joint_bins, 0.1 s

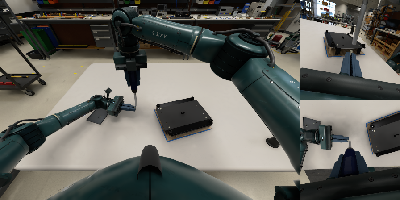R joints 99 -2 -84 66 -84 99 59, 480 70 1023, -1 1 -100, 17 -99 -1, 29. L joints 50 36 -70 61 -25 75 -109, 484 89 849, -17 -98 -6, -99 17 0, 2. Torso joints 357. Base. Head 0 45. Camera 111 0 1288, 71 0 -71, 0 -100 0

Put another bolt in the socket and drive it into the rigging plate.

128 128 128 128 128 128 128 0 128 127 128 129 128 127 128 13 128 128 128 128 128 128
